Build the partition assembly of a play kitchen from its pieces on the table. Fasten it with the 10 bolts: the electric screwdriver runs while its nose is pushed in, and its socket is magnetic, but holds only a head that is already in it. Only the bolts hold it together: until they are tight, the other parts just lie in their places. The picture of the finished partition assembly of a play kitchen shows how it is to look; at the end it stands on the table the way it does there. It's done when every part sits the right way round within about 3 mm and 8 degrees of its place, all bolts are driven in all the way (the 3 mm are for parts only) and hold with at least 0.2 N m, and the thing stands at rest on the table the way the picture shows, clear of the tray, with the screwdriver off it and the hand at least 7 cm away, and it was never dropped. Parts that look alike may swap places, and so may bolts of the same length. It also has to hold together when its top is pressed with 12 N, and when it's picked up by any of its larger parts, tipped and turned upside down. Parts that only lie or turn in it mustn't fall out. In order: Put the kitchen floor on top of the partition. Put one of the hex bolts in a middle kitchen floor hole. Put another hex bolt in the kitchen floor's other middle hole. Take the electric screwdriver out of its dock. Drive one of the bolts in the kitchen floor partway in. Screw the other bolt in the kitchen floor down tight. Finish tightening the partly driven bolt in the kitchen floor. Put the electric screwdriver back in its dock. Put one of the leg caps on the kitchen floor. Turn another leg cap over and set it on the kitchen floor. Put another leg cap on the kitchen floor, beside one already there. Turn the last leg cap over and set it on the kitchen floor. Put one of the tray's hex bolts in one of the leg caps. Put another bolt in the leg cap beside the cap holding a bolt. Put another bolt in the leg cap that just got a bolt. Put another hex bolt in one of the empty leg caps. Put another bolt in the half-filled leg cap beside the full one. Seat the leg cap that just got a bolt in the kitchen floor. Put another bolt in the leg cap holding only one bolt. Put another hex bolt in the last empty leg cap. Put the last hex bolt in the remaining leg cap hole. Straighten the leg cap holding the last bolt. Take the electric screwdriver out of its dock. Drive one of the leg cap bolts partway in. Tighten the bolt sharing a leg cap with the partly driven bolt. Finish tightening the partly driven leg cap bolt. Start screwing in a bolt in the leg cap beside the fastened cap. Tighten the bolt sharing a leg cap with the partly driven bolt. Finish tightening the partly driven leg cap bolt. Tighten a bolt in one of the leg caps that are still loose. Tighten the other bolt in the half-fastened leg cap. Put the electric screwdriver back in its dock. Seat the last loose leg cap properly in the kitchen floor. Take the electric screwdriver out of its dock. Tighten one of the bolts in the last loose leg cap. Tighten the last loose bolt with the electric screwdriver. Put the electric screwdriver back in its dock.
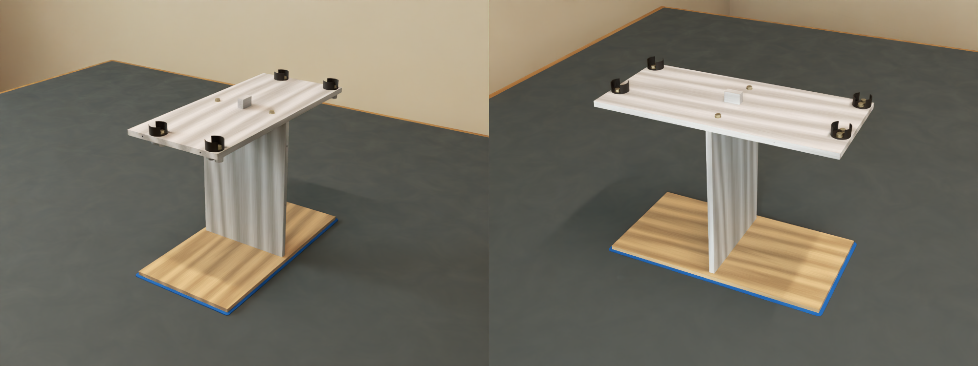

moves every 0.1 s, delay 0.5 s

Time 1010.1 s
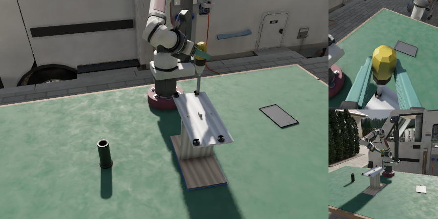C535 R534602469562552559569501427032

hold
hold
R500502501
hold
R500502501
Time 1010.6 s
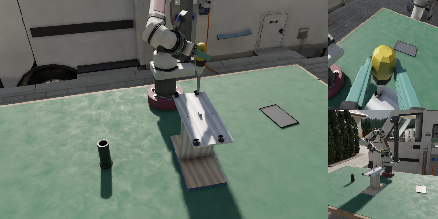C535 R534603469562552559569501427032

hold
R500503500
hold
hold
R500502501
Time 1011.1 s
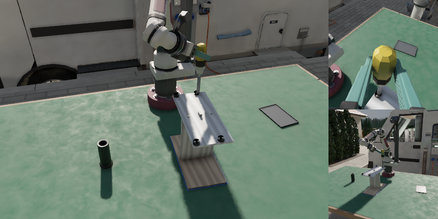C535 R534603470562552559569501427032

hold
hold
hold
hold
hold
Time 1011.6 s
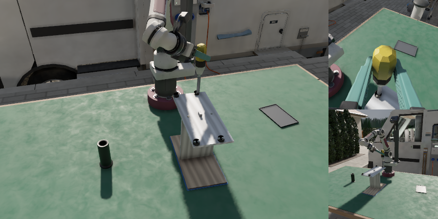C535 R534603469562552559569501427032

hold
hold
hold
hold
hold
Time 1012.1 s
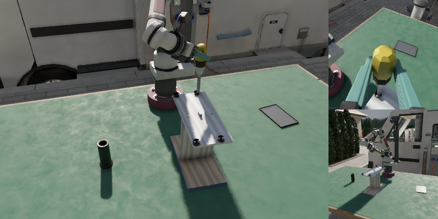C535 R534603470562552559569501427032

hold
hold
hold
hold
hold
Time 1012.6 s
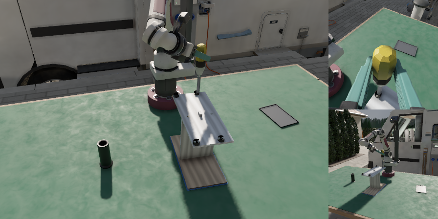C535 R534603470562552559569501427032

hold
hold
hold
R500502500
hold
hold
R500502501
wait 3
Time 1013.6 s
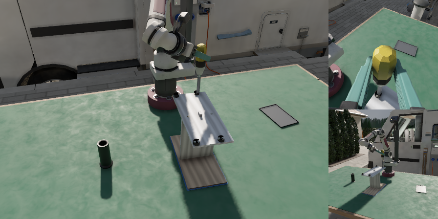C535 R534603470562552559569501427032

hold
R500501500
R500499500500498500500
R500498501500497500500
R500497501500497500500
R500495500500498500500
R500493500
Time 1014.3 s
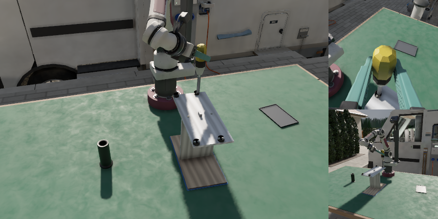C535 R534603470562552559569501427032

R500495500
hold
hold
hold
hold
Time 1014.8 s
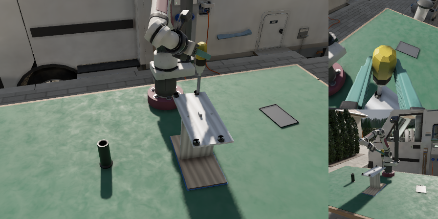C535 R534602470559553561572501430032

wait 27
R499498500
R500496499500501500500
R501494497500504500500
R502492494500509500500
R503488489500514500500
R505486482500518500500
R507483474500522500500
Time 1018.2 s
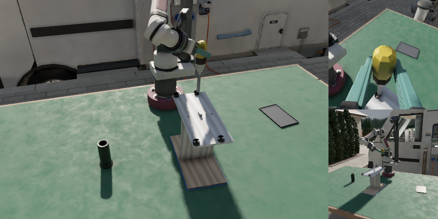C535 R534600470559553561571501430032

R510482467500524500500
R512482461500524499500
R513483456500523499500
R513483452500520500500
R512485450499518500500
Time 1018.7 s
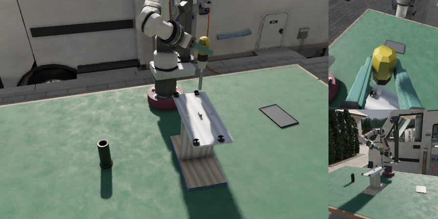C535 R536594461573553543550501413032

R512490450499517499500
R511495451499515499500
R511499450499512499500
R512505451499510499500
R511513457499507499500
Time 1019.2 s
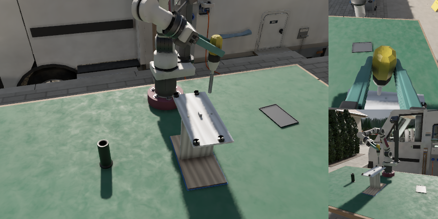C535 R543585438584553513514502401032

R509520465499505499500
R505524474
R502524484
R499521492
R498517497
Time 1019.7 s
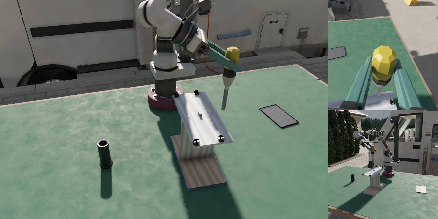C535 R549587412585553497496501400032

R498511499
R498506500
R499502500
hold
hold
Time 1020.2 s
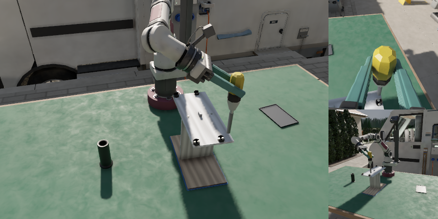C535 R550597404585552494493501400032

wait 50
R498500500
R493501501
R491502501
hold
hold
hold
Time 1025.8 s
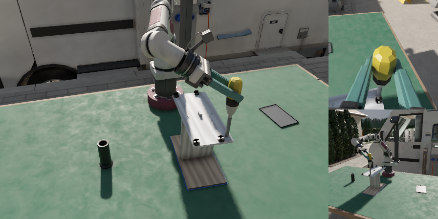C535 R550600404585552494493501400032

hold
hold
hold
hold
hold
hold
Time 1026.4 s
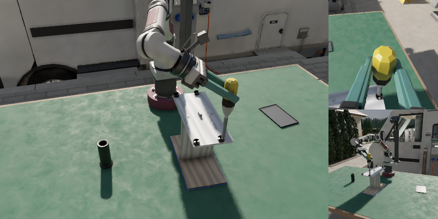C535 R547601404585552494493501400032

hold
hold
hold
hold
hold
hold
hold
hold
hold
R499499500
hold
hold
hold
hold
hold
hold
hold
hold
hold
hold
hold
hold
hold
hold
hold
hold
hold
R500500500
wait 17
R500501500
R500502500
hold
hold
hold
hold
hold
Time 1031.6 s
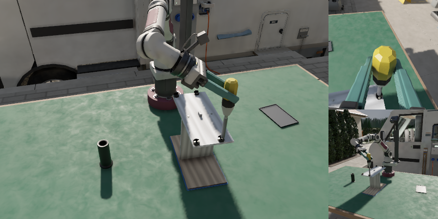C535 R547601404585552494493501400032

hold
hold
hold
hold
hold
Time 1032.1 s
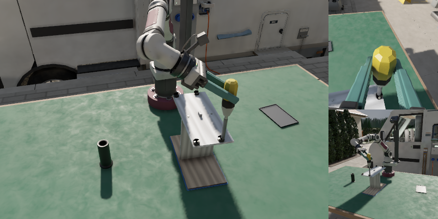C535 R547601404585552494493501400032

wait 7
R500501500
R500502500
hold
hold
hold
hold
hold
hold
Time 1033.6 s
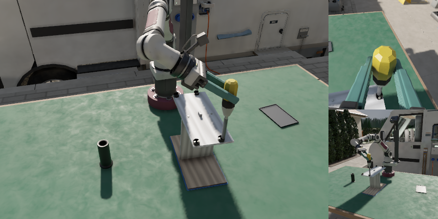C535 R547601404585552495493501400032

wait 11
R500502500
R500503500
R500504500
hold
R500503500
R500503500
R499503500
